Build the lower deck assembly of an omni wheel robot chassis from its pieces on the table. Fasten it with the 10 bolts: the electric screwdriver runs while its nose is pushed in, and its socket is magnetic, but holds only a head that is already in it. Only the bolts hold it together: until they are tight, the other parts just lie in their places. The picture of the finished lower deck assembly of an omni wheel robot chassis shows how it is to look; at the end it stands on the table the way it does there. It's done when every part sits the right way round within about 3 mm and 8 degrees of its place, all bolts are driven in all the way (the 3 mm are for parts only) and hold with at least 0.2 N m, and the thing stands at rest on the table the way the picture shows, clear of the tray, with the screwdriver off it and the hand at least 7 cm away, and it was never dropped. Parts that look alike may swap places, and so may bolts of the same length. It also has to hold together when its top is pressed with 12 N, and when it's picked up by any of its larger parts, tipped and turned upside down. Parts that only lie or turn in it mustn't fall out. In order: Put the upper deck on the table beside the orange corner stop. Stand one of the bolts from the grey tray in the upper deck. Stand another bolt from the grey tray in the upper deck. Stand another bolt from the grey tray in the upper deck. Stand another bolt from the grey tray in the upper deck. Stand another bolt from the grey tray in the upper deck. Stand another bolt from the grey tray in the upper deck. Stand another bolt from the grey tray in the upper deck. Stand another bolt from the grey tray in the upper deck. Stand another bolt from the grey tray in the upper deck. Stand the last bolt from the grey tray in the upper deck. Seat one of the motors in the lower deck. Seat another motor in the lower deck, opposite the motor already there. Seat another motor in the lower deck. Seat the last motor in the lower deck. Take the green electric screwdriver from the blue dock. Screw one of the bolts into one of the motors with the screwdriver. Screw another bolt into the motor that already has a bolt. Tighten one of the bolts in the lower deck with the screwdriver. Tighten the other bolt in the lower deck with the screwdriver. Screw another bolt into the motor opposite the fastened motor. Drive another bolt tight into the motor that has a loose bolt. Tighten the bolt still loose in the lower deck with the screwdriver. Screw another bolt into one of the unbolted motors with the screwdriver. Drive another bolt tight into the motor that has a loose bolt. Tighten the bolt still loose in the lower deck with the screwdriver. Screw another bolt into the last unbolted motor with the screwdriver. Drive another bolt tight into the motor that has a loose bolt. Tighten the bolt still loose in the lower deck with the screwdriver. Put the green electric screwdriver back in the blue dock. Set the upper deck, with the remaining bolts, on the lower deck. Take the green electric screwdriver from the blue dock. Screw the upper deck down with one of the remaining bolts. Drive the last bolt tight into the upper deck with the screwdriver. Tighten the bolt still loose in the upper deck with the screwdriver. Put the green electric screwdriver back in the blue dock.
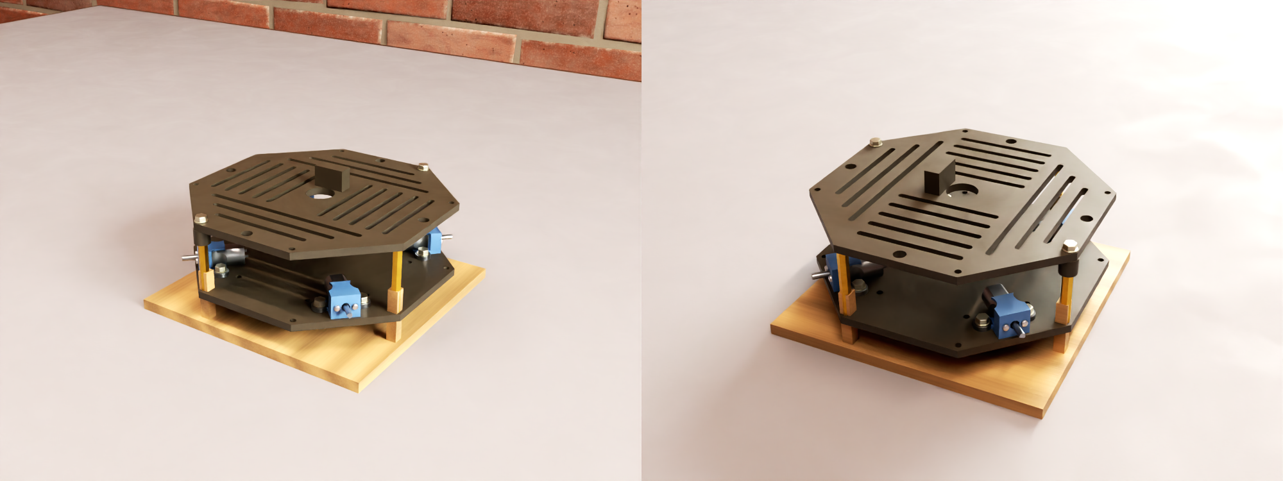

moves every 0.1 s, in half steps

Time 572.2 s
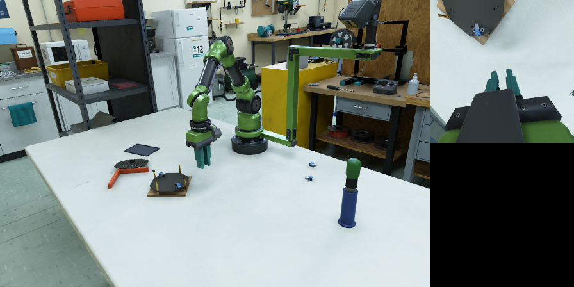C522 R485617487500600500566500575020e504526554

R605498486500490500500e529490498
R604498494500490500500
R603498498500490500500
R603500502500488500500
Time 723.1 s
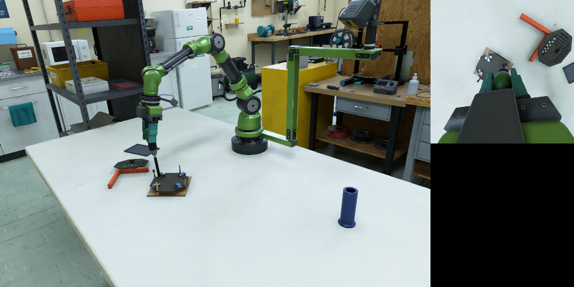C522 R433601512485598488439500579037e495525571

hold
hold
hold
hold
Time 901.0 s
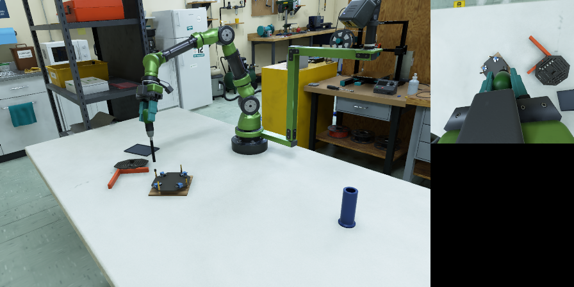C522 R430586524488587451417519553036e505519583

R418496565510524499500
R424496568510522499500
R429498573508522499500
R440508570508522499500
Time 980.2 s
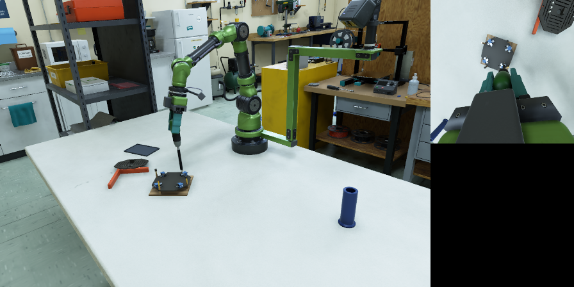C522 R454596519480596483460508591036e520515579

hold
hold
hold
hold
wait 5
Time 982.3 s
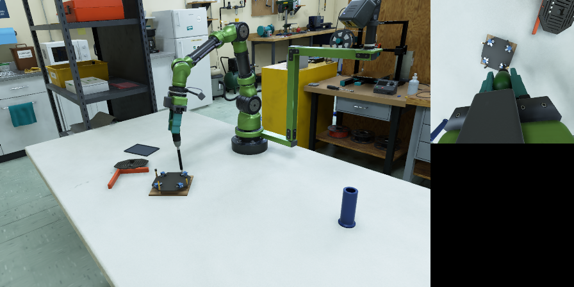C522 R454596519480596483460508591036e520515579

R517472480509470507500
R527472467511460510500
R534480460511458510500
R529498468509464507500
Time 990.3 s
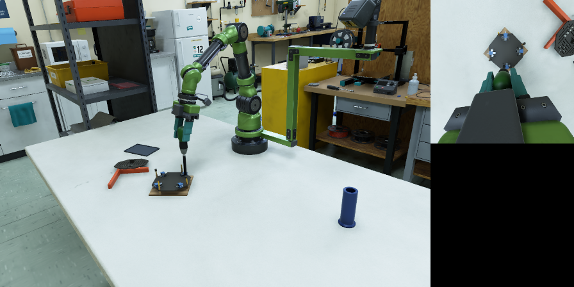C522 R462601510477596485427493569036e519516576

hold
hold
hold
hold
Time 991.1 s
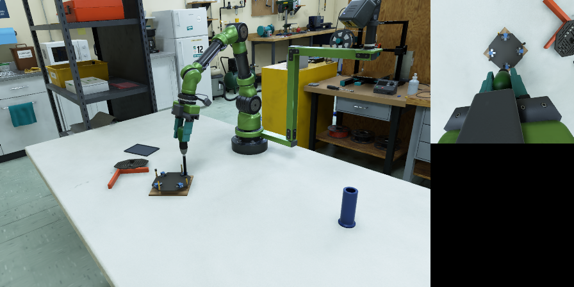C522 R462601510477596485427493568036e519516576

hold
hold
hold
hold
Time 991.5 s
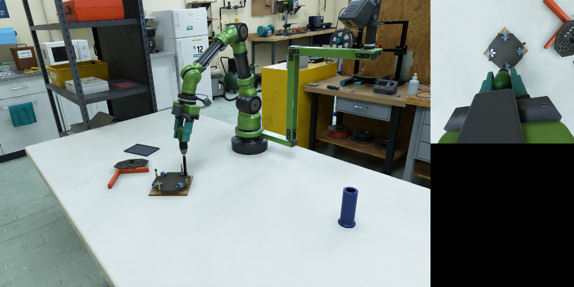C522 R462601510477596485427493569036e519516576

hold
hold
hold
hold
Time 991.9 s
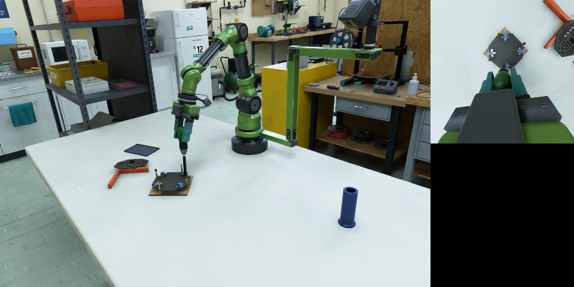C522 R462601510477596485427493568036e519516576

hold
hold
hold
hold
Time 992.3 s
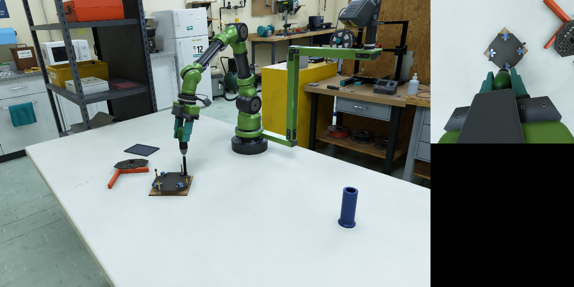C522 R462601510477596485427493568036e519516576

hold
hold
hold
hold
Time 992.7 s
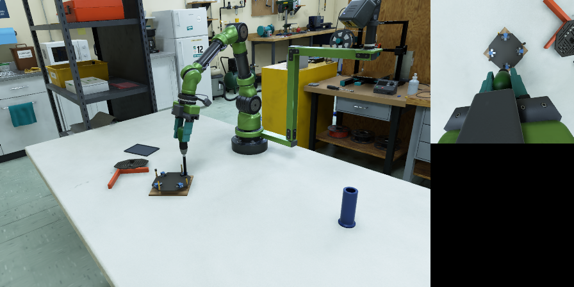C522 R462601510477596485427493568036e519516576

hold
hold
hold
hold
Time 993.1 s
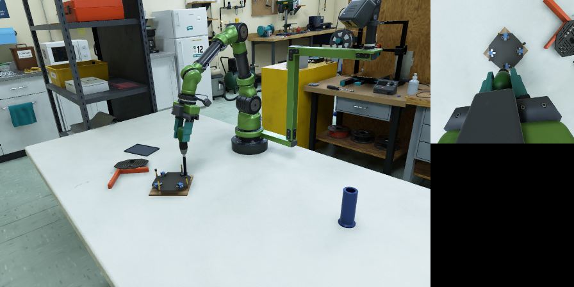C522 R462601510477596485427493568036e519516576

R502506500
R502508500
hold
R500510500
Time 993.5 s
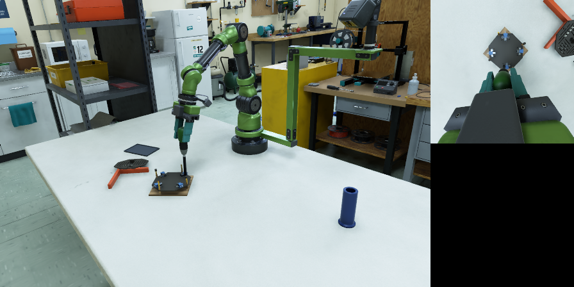C522 R462601510477596485427493568036e519516576

hold
hold
hold
hold
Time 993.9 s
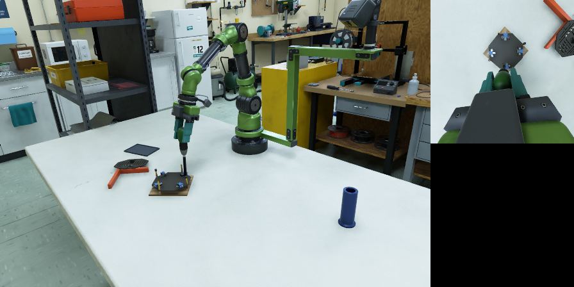C522 R462602510477596485427493568036e519516576

hold
hold
hold
hold
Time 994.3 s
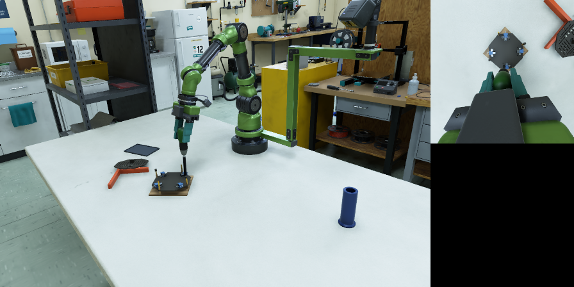C522 R462602510477596485427493568036e519516576

hold
hold
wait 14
R502506498502500500500
R509502491506500503500
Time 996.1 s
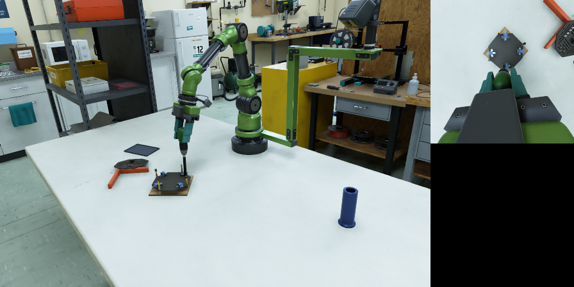C522 R462601510476596486427492568036e519516576

R512500486509500505500
hold
R505502497502500500500
R502502500
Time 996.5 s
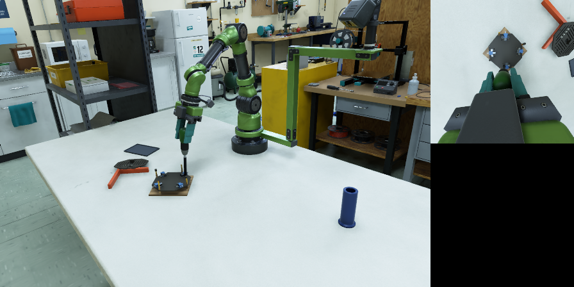C522 R464601508473596490428487568036e518516574

R502504500
R500506500
R500510498
R502512498
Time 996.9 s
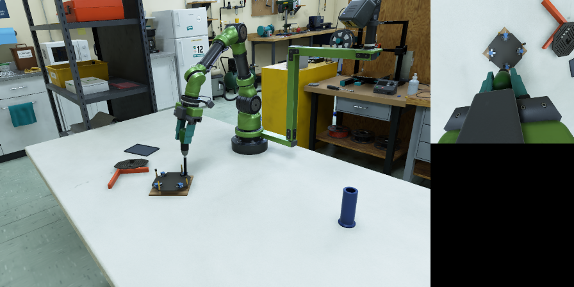C522 R464602508473596491427486567036e518516574

R502510500
hold
hold
hold
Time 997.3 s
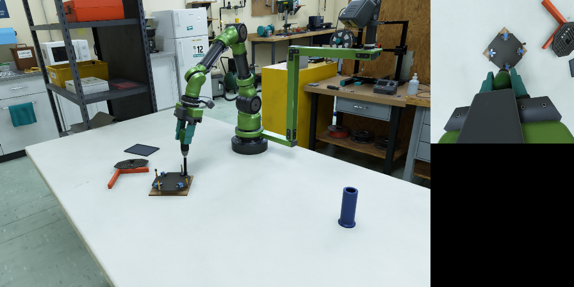C522 R464602508473596490428486568036e518516574

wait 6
R500506500
R500502500
R500498500
hold
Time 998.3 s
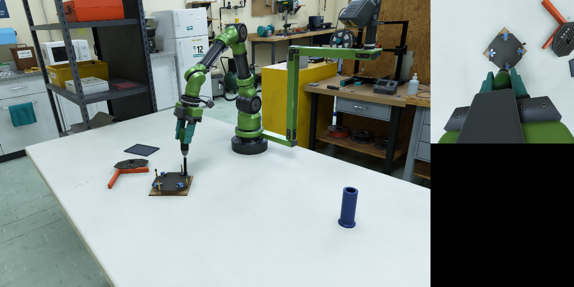C522 R464601508473596490428487568036e518516574

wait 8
R500502500
hold
R503502496502502500500
R507502491508502503500
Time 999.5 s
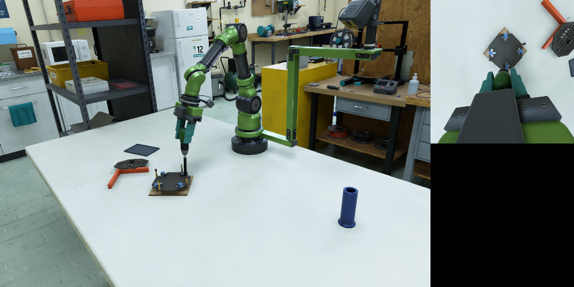C522 R464601508473596491428486568036e518516574

R515504482513500508500
R520508475520500513500
R523510469524500516500
R523512467526500518500
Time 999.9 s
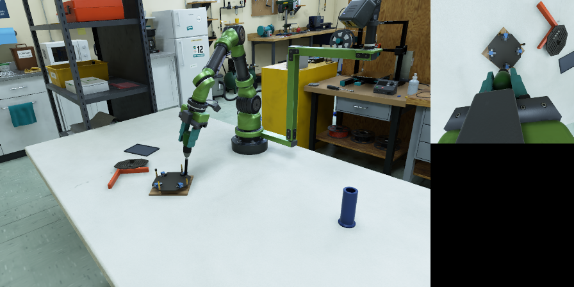C522 R467603503464593505430469565036e515519566

R520510471520500515500
R513502482511500510500
R503492494502500502500
R493484507495500495500
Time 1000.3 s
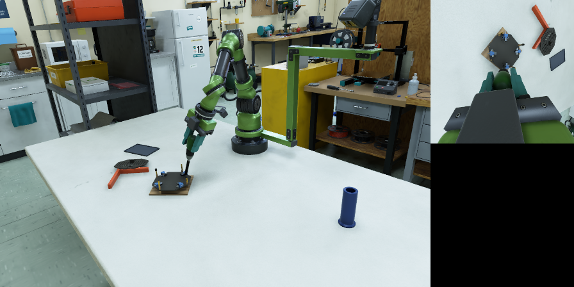C522 R470603499457589514433458561036e514521559

R490484511491500495500
hold
R500496500500498500500
hold
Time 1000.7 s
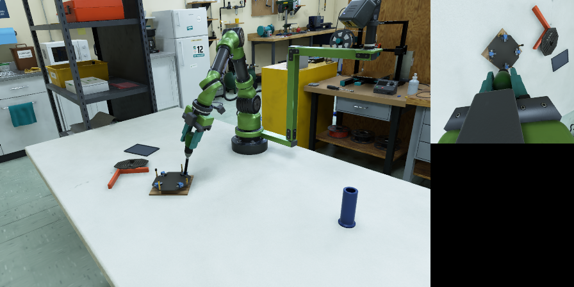C522 R469602500459591511432462562036e515520562

hold
hold
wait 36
R497494504498502500500
R492484511490508497500
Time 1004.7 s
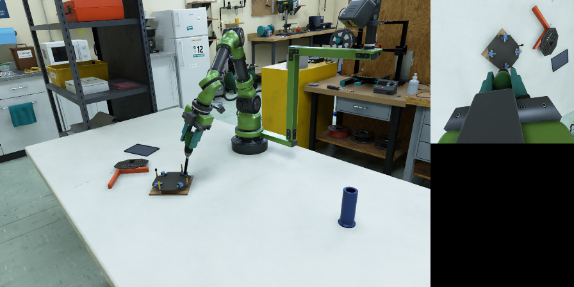C522 R469601501460591510432463564036e515520563

R485476518485514494500
R478472525481518491500
R473472535479520489500
R470474540477522489500
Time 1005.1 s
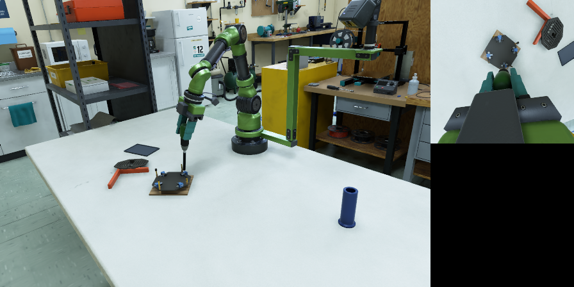C522 R464595507467594501440478577036e517517570

R470478542477522489500
R470482540479522489500
R473490537481520489500
R475500535481518489500
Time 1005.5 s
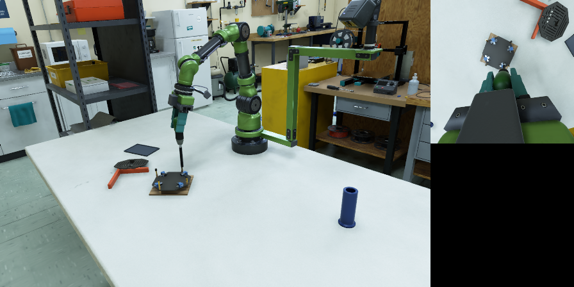C522 R458593515474596490452496588036e521515577

R479510531483516490500
R484516524487514490500
R490514515493510493500
R495506507496506497500
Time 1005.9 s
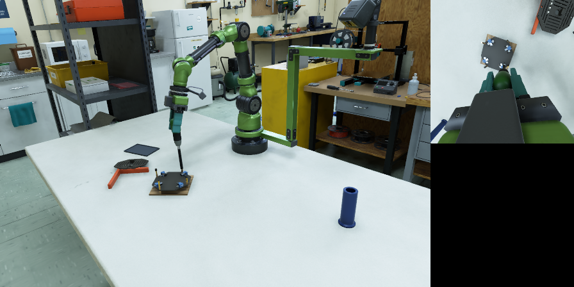C522 R455596520479596484460507591036e521515579

hold
hold
hold
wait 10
R500502500
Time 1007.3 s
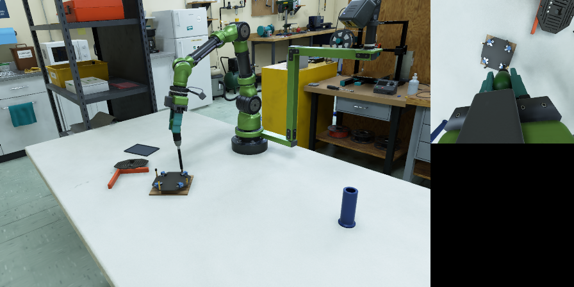C522 R455596520479596484461507592036e521515579

R502508500
R504512501
R502510500
hold
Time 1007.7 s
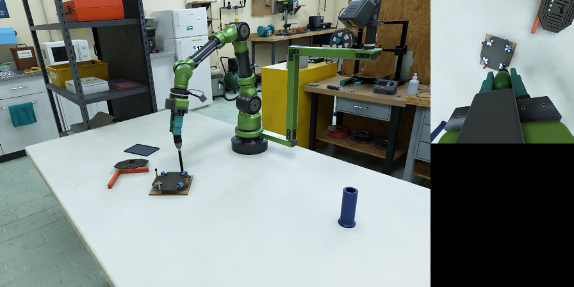C522 R455598520479596484461507592036e521515579

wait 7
R502500500
R502502500
R500506500
hold
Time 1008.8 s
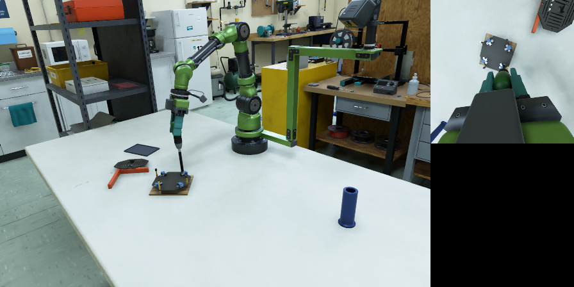C522 R455599520479596484461507592036e520515579

hold
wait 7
R500500500
R500508500
R500514500
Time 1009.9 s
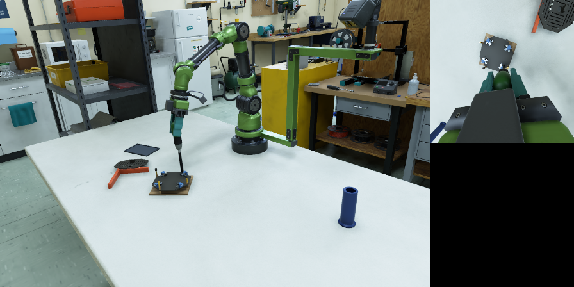C522 R455600520479596484461507592036e520515579

R502512500
R502510500
hold
hold
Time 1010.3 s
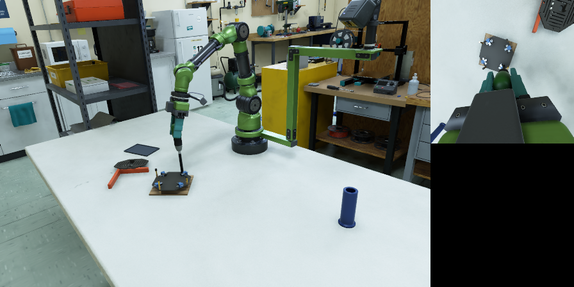C522 R455601520478596484461507592036e520515579

hold
hold
hold
hold
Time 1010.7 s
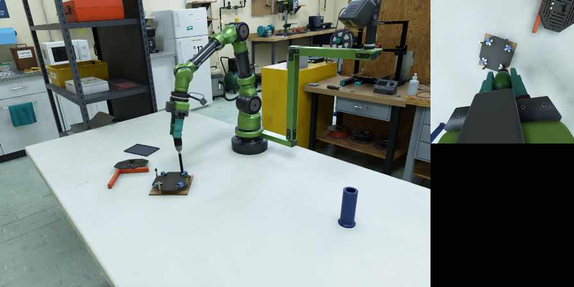C522 R455601520478596484461507592036e520515579

hold
hold
R502508502
hold
